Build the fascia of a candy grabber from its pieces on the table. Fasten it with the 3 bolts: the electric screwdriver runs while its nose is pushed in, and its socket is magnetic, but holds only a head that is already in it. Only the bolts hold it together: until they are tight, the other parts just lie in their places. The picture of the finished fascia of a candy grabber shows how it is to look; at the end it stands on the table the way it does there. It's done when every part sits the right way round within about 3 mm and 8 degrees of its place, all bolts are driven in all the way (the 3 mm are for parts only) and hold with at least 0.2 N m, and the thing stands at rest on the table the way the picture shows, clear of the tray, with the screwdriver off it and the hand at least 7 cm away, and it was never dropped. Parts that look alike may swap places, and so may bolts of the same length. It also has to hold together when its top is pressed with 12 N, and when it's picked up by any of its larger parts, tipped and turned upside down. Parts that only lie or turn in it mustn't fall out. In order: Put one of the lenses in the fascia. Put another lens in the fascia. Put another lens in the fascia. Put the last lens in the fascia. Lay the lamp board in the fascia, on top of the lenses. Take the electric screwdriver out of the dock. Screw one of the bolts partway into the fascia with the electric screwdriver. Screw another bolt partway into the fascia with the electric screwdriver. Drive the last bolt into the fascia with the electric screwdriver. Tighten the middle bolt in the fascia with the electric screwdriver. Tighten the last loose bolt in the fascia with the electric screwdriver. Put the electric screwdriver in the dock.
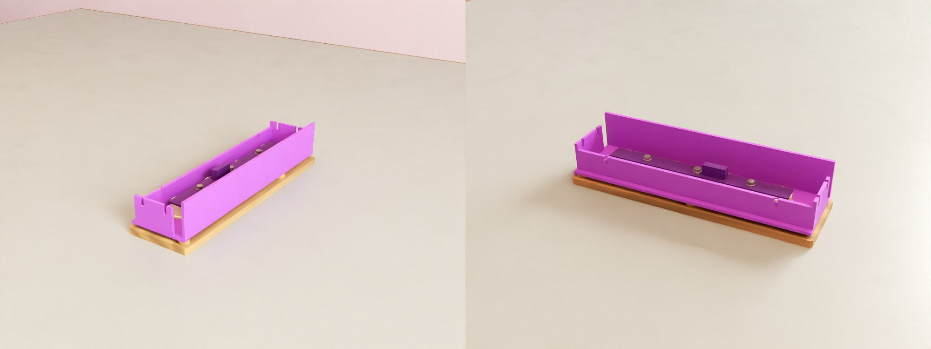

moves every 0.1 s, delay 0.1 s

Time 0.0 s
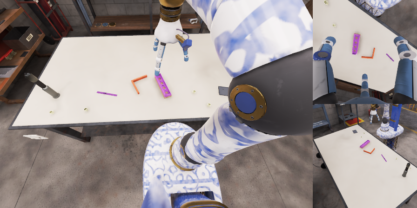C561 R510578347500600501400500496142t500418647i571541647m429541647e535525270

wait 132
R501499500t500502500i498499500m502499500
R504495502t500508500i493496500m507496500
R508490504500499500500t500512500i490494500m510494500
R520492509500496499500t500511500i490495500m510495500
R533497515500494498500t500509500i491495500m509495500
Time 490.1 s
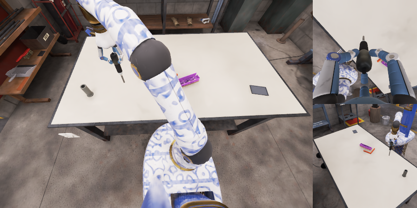C561 R449598371504600503583495555029t500476646i518510646m479510646e497546306

Rt498523488 B500552500
Rt498523488 B500551500
Rt498523488 B500549501
Rt498523488 B500547501
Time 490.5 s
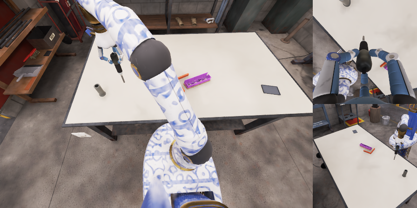C561 R449598371504600503583495555029t500476646i518509646m479510646e500546307

Rt498523488 B500545500
Rt498524488 B500543500
Rt498524488 B500540500
Rt498523488 B500538500
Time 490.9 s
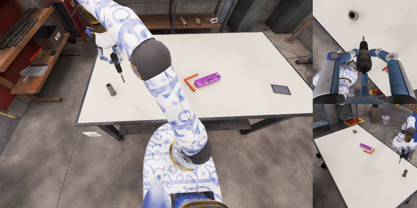C561 R449598371504600503583495555029t500476646i518509646m479510646e497546306

Rt498523488m525477481 B500536500
Rt498523488 B500533500
Rt498524488 B500529500
Rt498524488m526477481 B500526500
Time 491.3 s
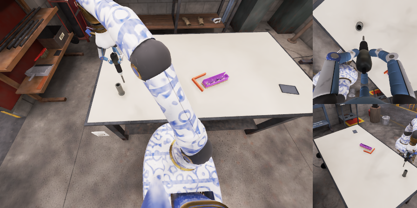C561 R449598371504600503583495555029t500476646i518509646m479510646e499546306

Rt498524488 B500523500
Rt498523488m525477481 B500520501
Rt498523488 B500517501
Rt498524488 B500513500
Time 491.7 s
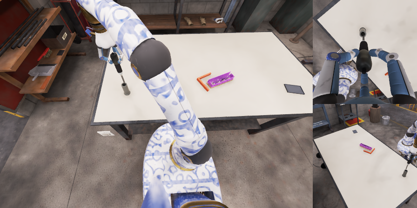C561 R449598371504600503583495555029t500476646i518509646m479510646e498546306

Rt498524488 B500509500
Rt498524488 B500506500
Rt498524488
Rt498524488
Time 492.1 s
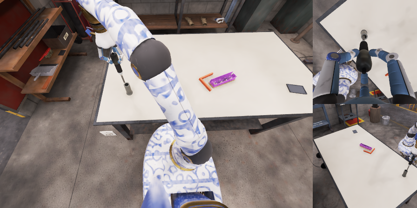C561 R449598371504600503583495555029t500476646i518509646m479510646e497546306

Rt498524488
Rt498524488
Rt498524488
Rt498524488
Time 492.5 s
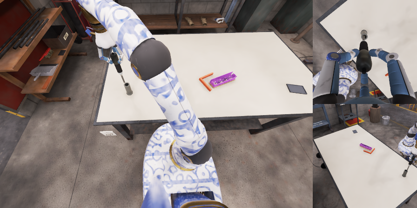C561 R449598371504600503583495555029t500476646i518509646m479510646e497546306

Rt498524488i486491493
Rt498524488
Rt498524488
Rt498523488i486491492
Rt498523488
Rt498523488
Rt498524488
Rt498524488
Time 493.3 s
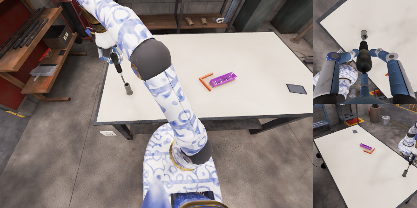C561 R449598371504600503583495555029t500476646i518510646m479510646e497546306

Rt498524488
Rt498523488
Rt498523488
Rt498524488
Rt498524488
Rt498524488
Rt498523488
Rt498523488
Rt498524488
Rt498524488
Rt498524488
Rt498523488
Rt498523488
Rt498524488
Rt498524488
Rt498524488
Rt498523488
Rt498523488
Rt498524488
Rt498524488
Rt498524488
Rt498523488
Rt498523488
Rt498524488
Rt498524488
Rt498524488
Rt498523488
Rt498523488
Rt498524488
Rt498524488
Rt498524488
Rt498524488
Rt498524488
Rt498524488
Rt498524488
Rt498524488
Rt498524488
Rt498524488
Rt498524488i487491493
Rt498524488
Rt498524488
Rt498524488
R501500500t498524488
R504505501t498524488
R507512503499500500500t498524488
R506520502t498524488
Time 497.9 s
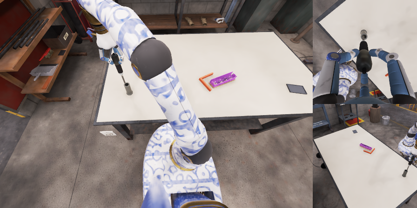C561 R450601371504600502583495555029t500476646i518510646m479510646e498546306

R504525500t498524488
R502528499t498524488m526476480
R501529500t498524488
R500529500500500501500t498524488
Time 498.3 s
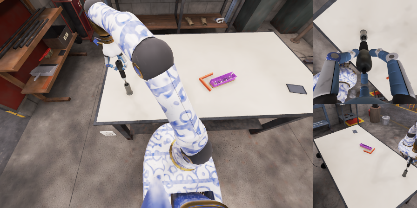C561 R451611371504600502583495555029t500476646i518510646m479510646e498545306

R500526500t498524488m525477481
R501521499t498524488
R501515499t498524488
R501508499t498524488
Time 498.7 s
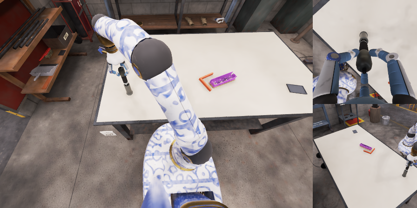C561 R451623371504600501583496555029t500476646i518510646m479510646e497546307

Rt498524488
Rt498524488
Rt498524488
Rt498524488
Rt498524488
R500500500t498524488
R500502500t498524488
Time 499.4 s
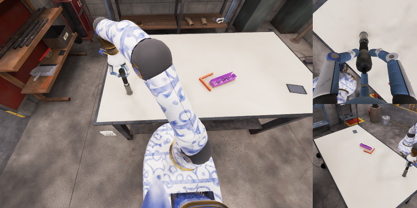C561 R451624371503600502583496555029t500476646i518510646m479510646e497546307

R500503500t498524488
R500503500t498524488
R500503500t498524488
R500502500t498524488
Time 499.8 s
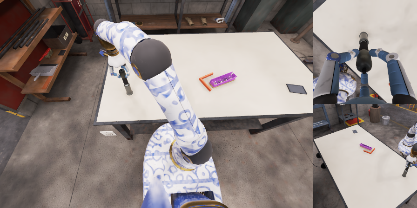C561 R451626371504600502583496555029t500476646i518510646m479510646e497547307

Rt498524488
R500499500t498524488
Rt498524488
Rt498524488
Rt498524488
Rt498524488
Rt498524488
Rt498524488
Rt498524488
Rt498524488
Rt498524488
Rt498524488
Rt498524488
Rt498524488
Rt498524488
Rt498524488
Rt498524488
Rt498524488
Rt498524488
Rt498524488
Rt498524488
Rt498524488
Rt498524488
Rt498524488
Rt498524488
Rt498524488
Rt498524488
Rt498524488
Rt498524488
Rt498524488
Rt498524488
Rt498524488
Rt498524488
Rt498524488
Rt498524488
Rt498524488
R501500500t499519491i489493495m523482485
Rt500508497i496497498m508492496
Rt500499500i501500500m499500500
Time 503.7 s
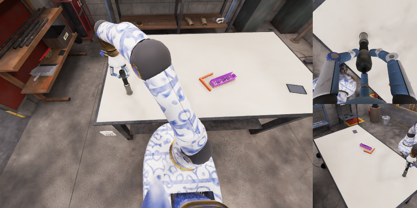C561 R451626372504600502583496555029t500476646i518510646m479511646e497547307

Rt500499500i501501500
Rt500499500i501501500m498500500
Rt500498500i502501500m498500500
Rt500496500i505503500m496502500
Rt500494500i506504500m496503500
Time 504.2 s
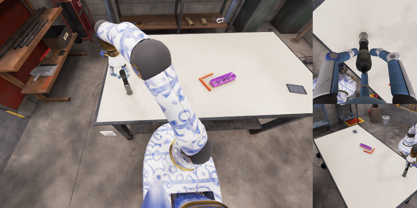C561 R451626372503600502583496555034t500473646i520511646m477512647e497547307

Rt500497500m497503500
Ri503503500
Ri502502500
hold
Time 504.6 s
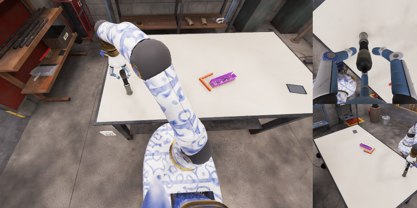C561 R451626372503600502583496555045t500469646i526515646m473515647e497547307

R500499500t500498500i503502500m498502500
R500494500t500493500i506504500m494504500
R500488499i506503500
R500481499
R500475499
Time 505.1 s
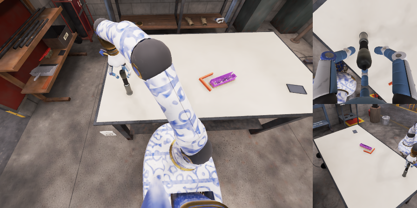C561 R451623371503600502583496555057t500463646i532518646m468518647e498546306

R500468500
R500464501
R500465501
R500471501
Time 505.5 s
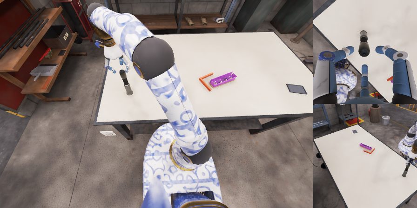C561 R451611371503600502583496555060t500462646i533519646m467519647e498545306

R501478501
R501485500
R500492500
R500497500
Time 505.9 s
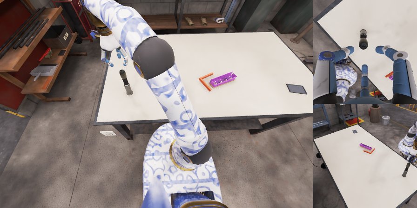C561 R451601372503600502583496555060t500462646i533519646m467519647e499545306

hold
hold
hold
hold
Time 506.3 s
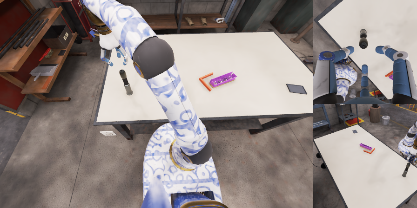C561 R451600372503600502583496555060t500462646i533519646m467519647e498545307

hold
hold
hold
hold
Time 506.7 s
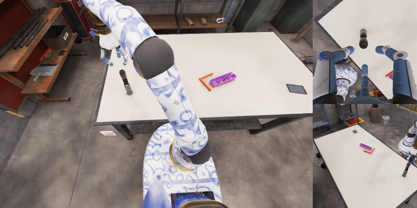C561 R451600372503600502583496555060t500462646i533519646m467519647e498545307

done
